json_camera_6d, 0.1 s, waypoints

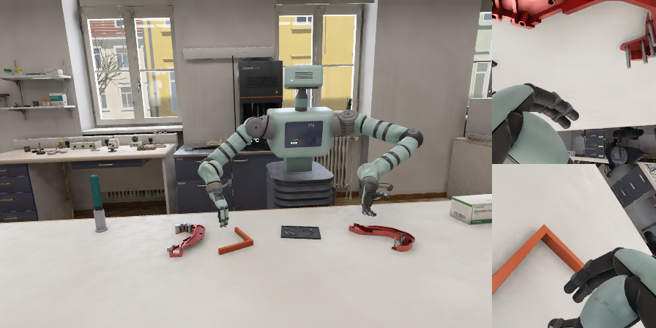R -90 221 1097, -1 98 21, 37 20 -91, 29, tips 12 19 104, 18 60 105, 3 61 105. L 462 143 1003, 7 9 -99, 61 -79 -3, 59, tips 12 -4 104, 18 -75 105, 3 -76 105. Base. Camera 515, -3 -97 -22
{"right": {"position": [-0.090, 0.221, 1.097], "rotation": [0.929, -0.071, 0.363, 0.370, 0.196, -0.908], "gripper": 0.029, "thumb": [0.012, 0.019, 0.104], "index": [0.018, 0.060, 0.105], "middle": [0.003, 0.061, 0.105]}, "left": {"position": [0.462, 0.143, 1.003], "rotation": [0.792, 0.600, 0.112, 0.606, -0.795, -0.033], "gripper": 0.059, "thumb": [0.012, -0.004, 0.104], "index": [0.018, -0.075, 0.105], "middle": [0.003, -0.076, 0.105]}, "base": [0.000, 0.000, 0.000]}

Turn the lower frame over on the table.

{"right": {"position": [-0.090, 0.220, 1.097], "rotation": [0.929, -0.074, 0.364, 0.371, 0.196, -0.908], "gripper": 0.029, "thumb": [0.013, 0.018, 0.104], "index": [0.018, 0.060, 0.105], "middle": [0.003, 0.061, 0.105]}, "left": {"position": [0.493, 0.154, 0.992], "rotation": [0.708, 0.627, 0.326, 0.660, -0.751, 0.010], "gripper": 0.059, "thumb": [0.012, -0.003, 0.104], "index": [0.018, -0.075, 0.105], "middle": [0.003, -0.076, 0.105]}, "base": [0.000, 0.000, 0.000]}
